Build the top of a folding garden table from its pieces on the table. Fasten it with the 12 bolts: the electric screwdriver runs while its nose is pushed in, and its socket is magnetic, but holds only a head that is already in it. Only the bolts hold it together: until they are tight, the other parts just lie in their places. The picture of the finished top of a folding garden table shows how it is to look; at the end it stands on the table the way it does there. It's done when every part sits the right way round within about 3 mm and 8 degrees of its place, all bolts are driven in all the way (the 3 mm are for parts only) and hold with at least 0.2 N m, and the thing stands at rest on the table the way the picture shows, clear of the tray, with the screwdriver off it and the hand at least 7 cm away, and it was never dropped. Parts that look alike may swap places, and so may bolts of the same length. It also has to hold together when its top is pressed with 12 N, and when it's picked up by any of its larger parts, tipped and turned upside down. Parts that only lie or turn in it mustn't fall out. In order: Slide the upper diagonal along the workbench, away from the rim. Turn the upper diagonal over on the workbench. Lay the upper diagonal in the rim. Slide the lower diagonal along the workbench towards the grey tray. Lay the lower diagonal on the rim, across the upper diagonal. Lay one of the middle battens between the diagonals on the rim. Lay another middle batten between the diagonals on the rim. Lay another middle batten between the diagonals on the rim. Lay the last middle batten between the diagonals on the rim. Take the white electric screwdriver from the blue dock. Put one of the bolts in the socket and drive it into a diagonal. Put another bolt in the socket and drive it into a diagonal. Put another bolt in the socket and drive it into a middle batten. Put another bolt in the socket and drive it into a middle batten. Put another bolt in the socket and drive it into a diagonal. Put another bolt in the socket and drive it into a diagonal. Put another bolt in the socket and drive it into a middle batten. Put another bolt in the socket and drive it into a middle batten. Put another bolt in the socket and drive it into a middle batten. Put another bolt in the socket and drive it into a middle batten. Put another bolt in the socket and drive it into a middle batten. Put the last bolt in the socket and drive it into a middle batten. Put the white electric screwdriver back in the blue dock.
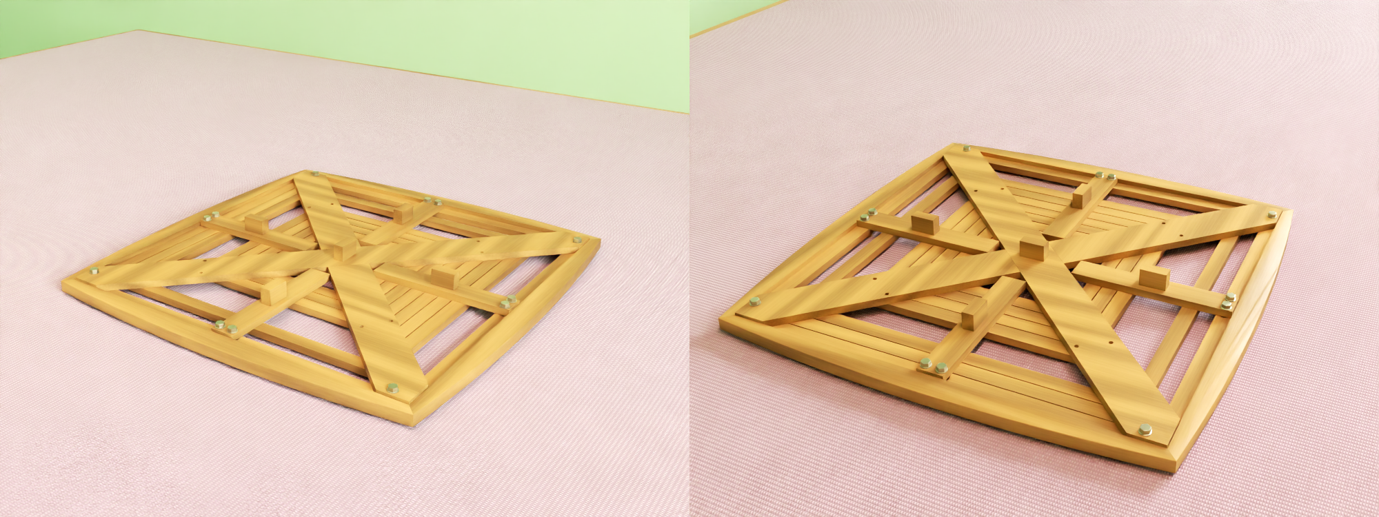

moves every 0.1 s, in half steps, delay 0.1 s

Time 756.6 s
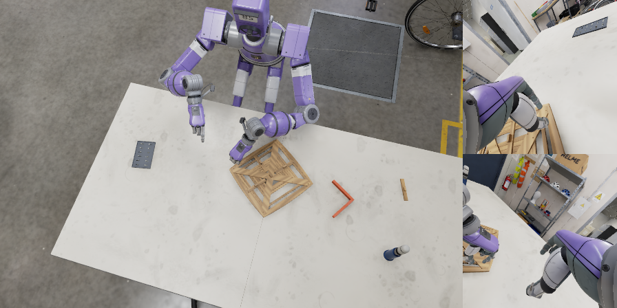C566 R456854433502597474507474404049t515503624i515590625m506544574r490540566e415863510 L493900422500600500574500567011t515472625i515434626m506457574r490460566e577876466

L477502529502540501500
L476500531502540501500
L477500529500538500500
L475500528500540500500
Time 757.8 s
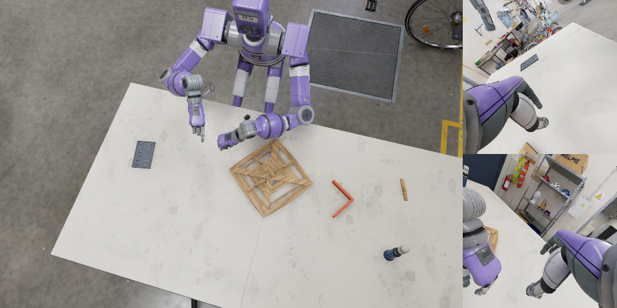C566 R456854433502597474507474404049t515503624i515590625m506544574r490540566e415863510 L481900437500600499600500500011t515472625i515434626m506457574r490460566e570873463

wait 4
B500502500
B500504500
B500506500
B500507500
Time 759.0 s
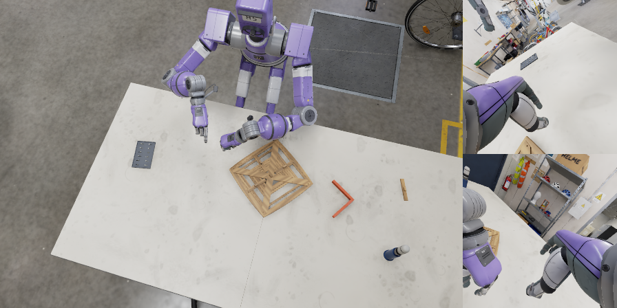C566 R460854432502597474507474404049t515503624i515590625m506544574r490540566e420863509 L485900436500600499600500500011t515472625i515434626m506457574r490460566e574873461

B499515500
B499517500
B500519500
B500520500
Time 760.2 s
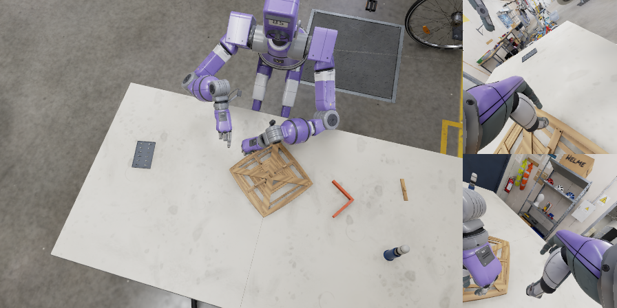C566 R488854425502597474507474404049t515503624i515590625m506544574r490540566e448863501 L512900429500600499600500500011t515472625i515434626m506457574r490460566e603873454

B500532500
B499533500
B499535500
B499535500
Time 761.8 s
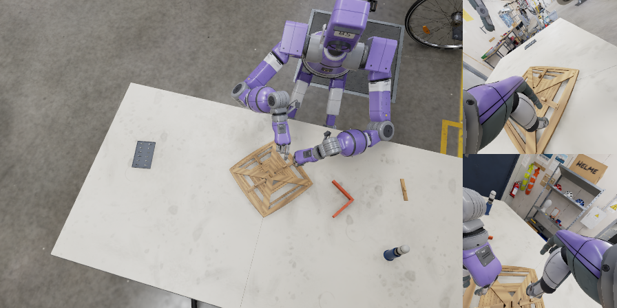C566 R549854409502597474508474404049t515503624i515590625m506544574r490540566e510863485 L573900413500600499600500500011t515472625i515434626m506457574r490460566e664873438

B500543501
B499543500
B499543500
B499544500
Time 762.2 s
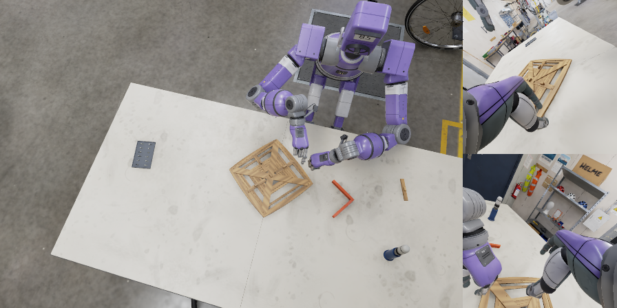C566 R566854404502597474508474404049t515503624i515590625m506544574r490540566e527863480 L591900409500600499600500500011t515472625i515434626m506457574r490460566e682873434

B500544500
B500543500
B499542500
B499542501
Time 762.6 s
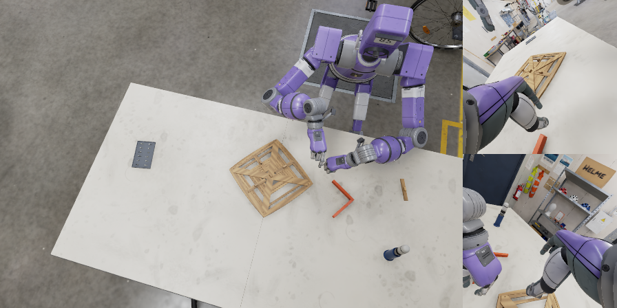C566 R584854400502597474508474404049t515503624i515590625m506544574r490540566e544863476 L608900404500600499600500500011t515472625i515434626m506457574r490460566e699873429

B499542501
B500542500
B500541500
B499541500
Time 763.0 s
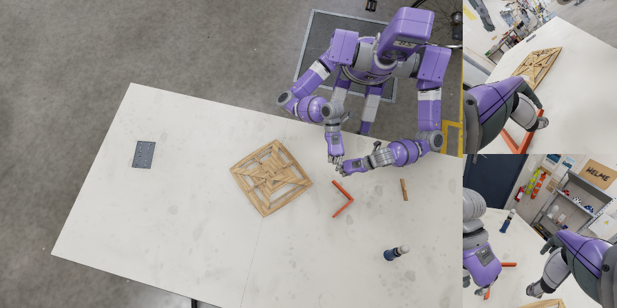C566 R599854396502597474508474404049t515503624i515590625m506544574r490540566e557863472 L623900400500600499600500500011t515472625i515434626m506457574r490460566e712873426

B499540500
B499539500
B500538500
B500537500
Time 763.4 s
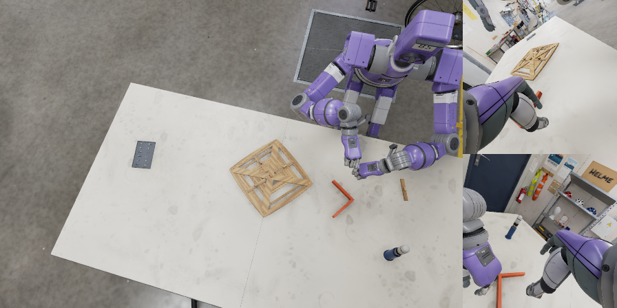C566 R615854392502597474508474404049t515503624i515590625m506544574r490540566e574863468 L640900396500600499600500500011t515472625i515434626m506457574r490460566e728873422

B500537500
B499536501
B499535501
B499534500
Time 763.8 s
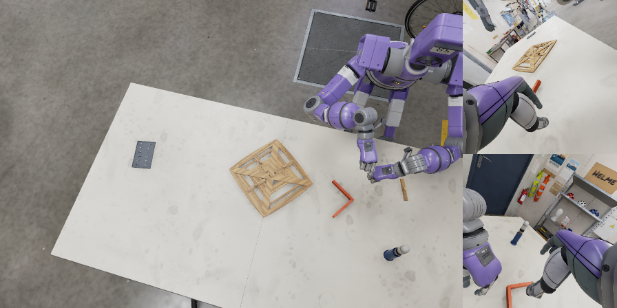C566 R632854387502597474508474404049t515503624i515590625m506544574r490540566e592863463 L656900392500600499600500501011t515472625i515434626m506457574r490460566e747873417

B500532500
B500531500
B500530500
B499529500
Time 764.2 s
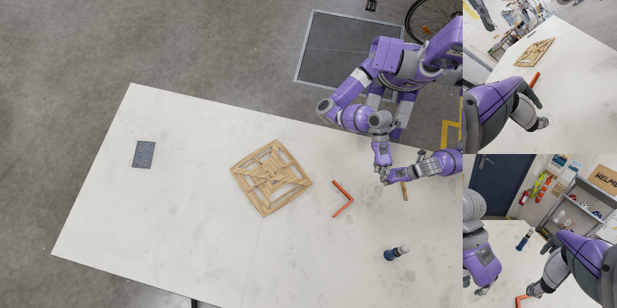C566 R645854384502597474508474404049t515503624i515590625m506544574r490540566e605863460 L669900388500600499600500501011t515472625i515434626m506457574r490460566e759873414

B499528500
B499526500
B500525500
B500524500
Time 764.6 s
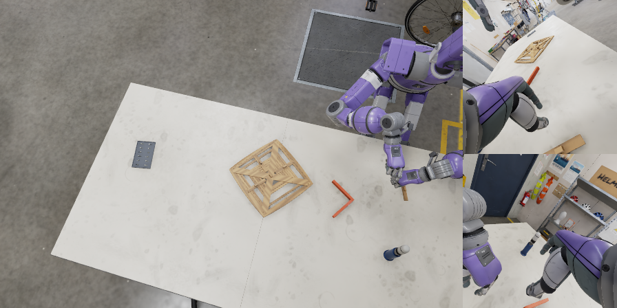C566 R656854381502597474508474404049t515503624i515590625m506544574r490540566e615863458 L680900386500600499600500501011t515472625i515434626m506457574r490460566e770873411

B500522500
B500520500
B500519501
B500518500
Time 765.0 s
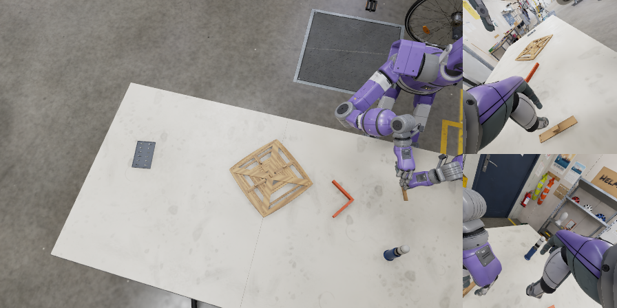C566 R664854379502597474508474404049t515503624i515590625m506544574r490540566e622863456 L688900384500600499600500501011t515472625i515434626m506457574r490460566e777873410

B499515500
B499514500
B500512500
B500511500
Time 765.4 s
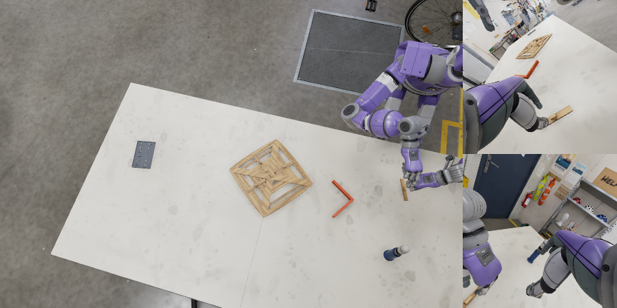C566 R671854378502597474508474404049t515503624i515590625m506544574r490540566e630863454 L695900382500600499600500501011t515472625i515434626m506457574r490460566e784873408

B500509500
B500508500
B500506500
B500504500
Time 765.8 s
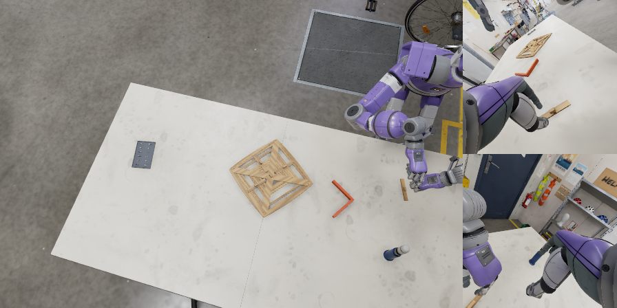C566 R674854377502597474508474404049t515503624i515590625m506544574r490540566e632863453 L699900381500600499600500501011t515472625i515434626m506457574r490460566e787873407

hold
hold
hold
hold
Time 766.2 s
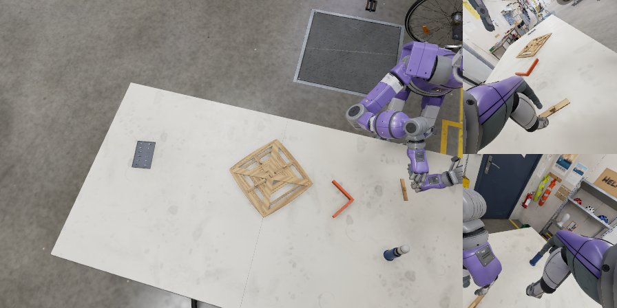C566 R675854376502597474508474404049t515503624i515590625m506544574r490540566e633863453 L699900381500600499600500501011t515472625i515434626m506457574r490460566e788873407

hold
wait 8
L496506498
L492516494
L490524489
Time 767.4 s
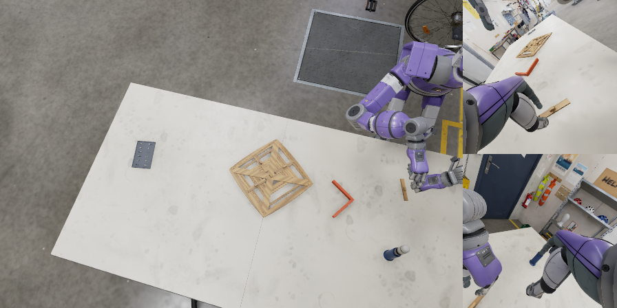C566 R675854376502597474508474404049t515503624i515590625m506544574r490540566e633863453 L699901381500600499600500501011t515472625i515434626m506457574r490460566e788873407

L489528486
L492524489
L495514496500498500500
hold
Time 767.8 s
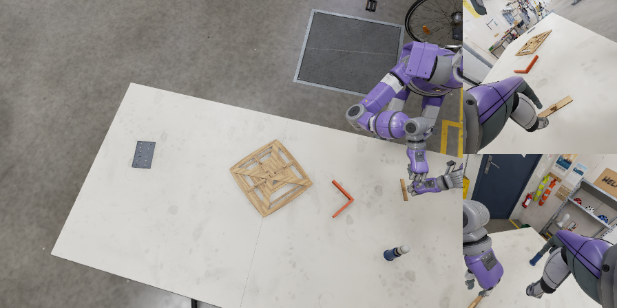C566 R675854376502597474508474404049t515503624i515590625m506544574r490540566e633863453 L697906378500600500600500501011t515472625i515434626m506457574r490460566e785874408

hold
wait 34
L497502501
L488510512502502501500
L479520521502504501500
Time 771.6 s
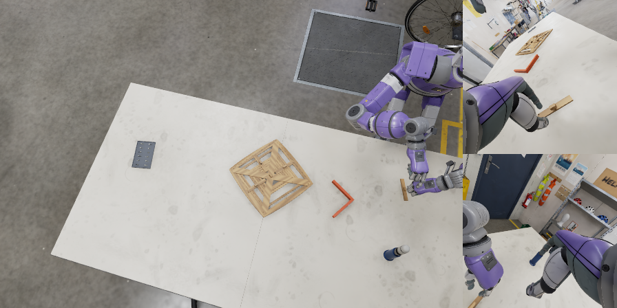C566 R675854376502597474508474404049t515503624i515590625m506544574r490540566e633863453 L697906378500600500600500501011t515472625i515434626m506457574r490460566e785875408

L476528526
L480530524499504502500
L489528515
L497524505
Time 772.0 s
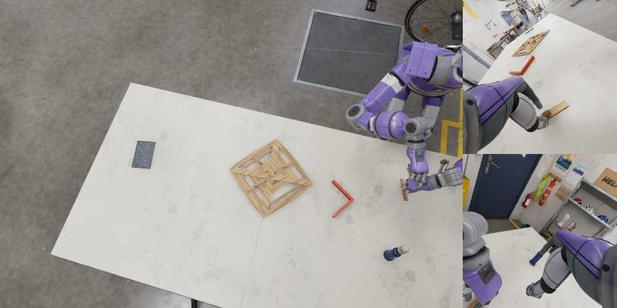C566 R675854376502597474508474404049t515503624i515590625m506544574r490540566e633863453 L692912383499600500600501498011t515472625i515434626m506457574r490460566e783878410

L500514500
hold
hold
Lt500496500i501505500
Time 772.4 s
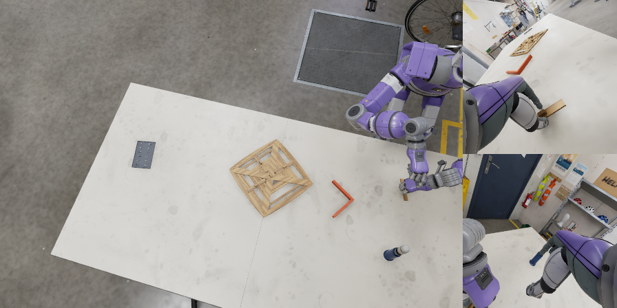C566 R675854376502597474508474404049t515503624i515590625m506544574r490540566e633863453 L692914384499600500600501498011t515472625i515434626m506457574r490460566e783879411

Lt500495500i501507500
Lt500495500
Lt499495500i500506500
Lt499495500
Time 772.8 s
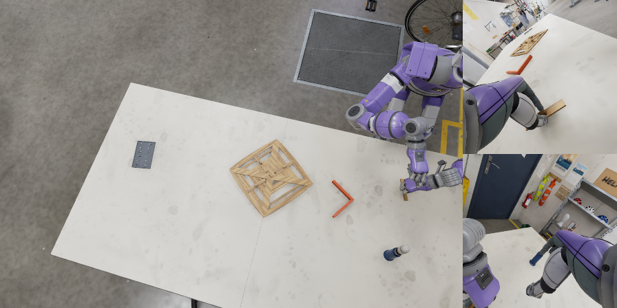C566 R675854376502597474508474404049t515503624i515590625m506544574r490540566e633863453 L692914384499600500600501498002t515466625i516441626m506457574r490460566e783879411

Lt500499499i500502499
Lt501496499i501505498m500500499r500500499
Lt500497500i500501500m500500501r500500501
Lt500496499i500504499m500500499r500500499
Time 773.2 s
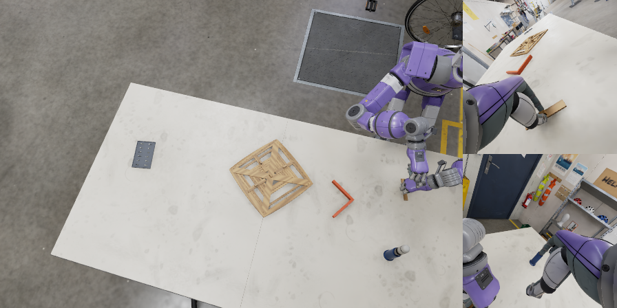C566 R675854376502597474508474404049t515503624i515590625m506544574r490540566e633863453 L692914384499600500600501498000t515464624i516444625m506456574r490460565e783879411

Li501504499m500500498r500500498
Lt500496499i501506498m500500497r500500497
Li501505499m500500497
Lm500500497r500499498
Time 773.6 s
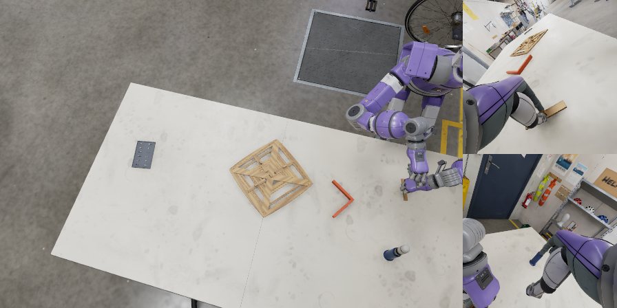C566 R675854376502597474508474404049t515503624i515590625m506544574r490540566e633863453 L692914384499600500600501498000t515464625i516444626m506456571r490460563e783879411

hold
Li500504499
L500492500t500497499i500503499
L500480500m500500501r500501501
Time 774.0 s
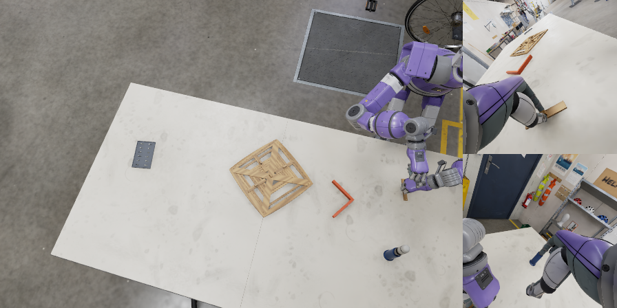C566 R675854376502597474508474404049t515503624i515590625m506544574r490540566e633863453 L692914384499600500600501498000t515464625i516444626m506456569r490459562e783878410

L500462500t501498499m500500502
L500446500i501502499
L500442500r500500501
L498446499t500496499i500503499m500500501
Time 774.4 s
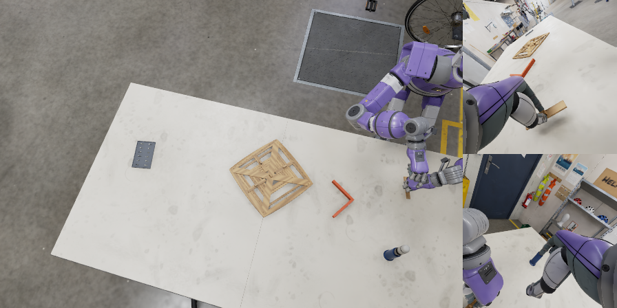C566 R675854376502597474508474404049t515503624i515590625m506544574r490540566e633863453 L692905384499600500600501498000t515464624i516444626m506456571r490460563e783876409

L498462499t500495499i500504499m500500499
Lr500500499
Li501505499
Lt501496499m500500499
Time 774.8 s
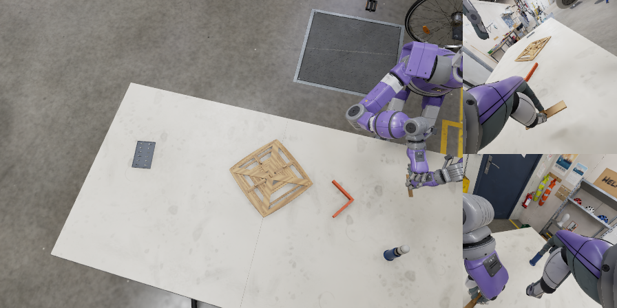C566 R675854376502597474508474404049t515503624i515590625m506544574r490540566e633863453 L692899383499600500600501498000t515463624i516444626m506456570r490460563e782873407

L500500500
Lt501497499i501503499
Lt500498499i500503499
Lm500500501r500500501
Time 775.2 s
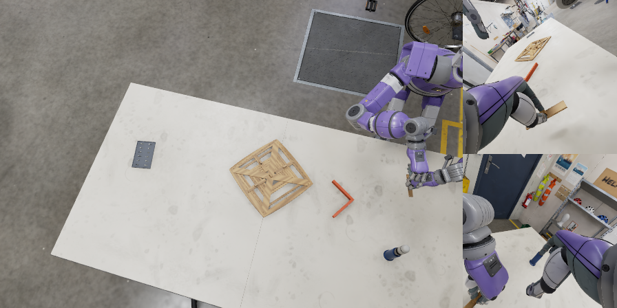C566 R675854376502597474508474404049t515503624i515590625m506544574r490540566e633863453 L692899383499600500600501498000t515464624i517444626m506456570r490460562e782873407

Li500502499
Lt501496499i501503499
Lt501495499i501504499
Lm500500499r500500499
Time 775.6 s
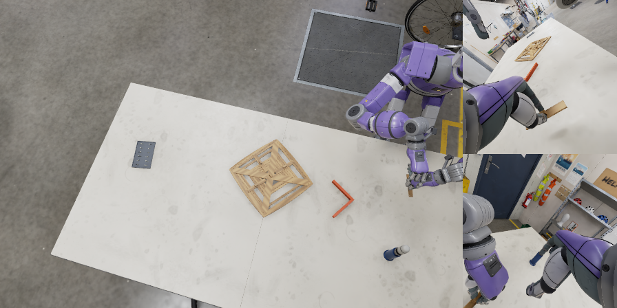C566 R675854376502597474508474404049t515503624i515590625m506544574r490540566e633863453 L692899383499600500600501498000t515464624i516444626m506456571r490460563e782873407

hold
hold
Lt500497499
hold
Lt501498500i500503499
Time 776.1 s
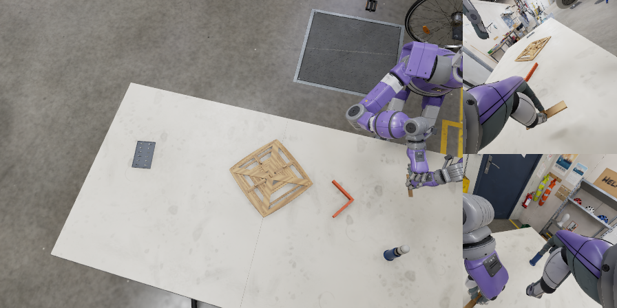C566 R675854376502597474508474404049t515503624i515590625m506544574r490540566e633863453 L692899383499600500600501498000t515464624i516444626m506456570r490460562e782873407

Lm500500501
Lr500500501
Li500502499
Lm500500501
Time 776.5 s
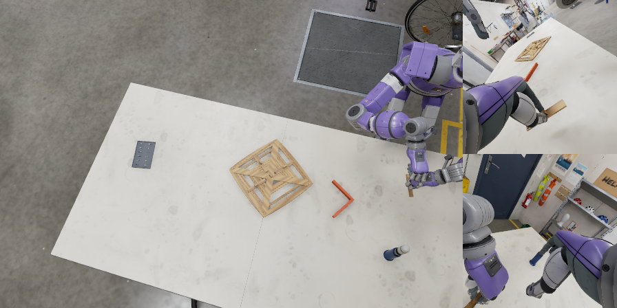C566 R675854376502597474508474404049t515503624i515590625m506544574r490540566e633863453 L692899383499600500600501498000t516464625i516444626m506456571r490460563e782873407

Lt500498499r500500501
Lm500500501
Lm500500501r500500501
Lt500496499i501504499
